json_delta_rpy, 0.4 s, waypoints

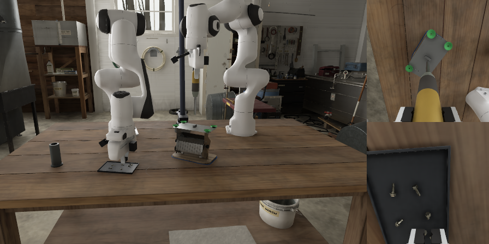R 479 -292 34, 0 -1 -100, -96 29 0, 7. L 397 18 379, 0 0 -100, -100 0 0, 32. Camera 1491 -138 473, -96 9 -27, 9 100 1

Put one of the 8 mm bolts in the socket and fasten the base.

{"right": {"position": {"x": -0.6, "y": 1.0, "z": -20.1}, "rotation": {"roll": 0.1, "pitch": -0.5, "yaw": -0.4}, "grip": 0.11}, "left": {"position": {"x": 0.0, "y": 0.1, "z": 0.9}, "rotation": {"roll": 0.0, "pitch": 0.0, "yaw": 0.1}, "grip": 0.01}}
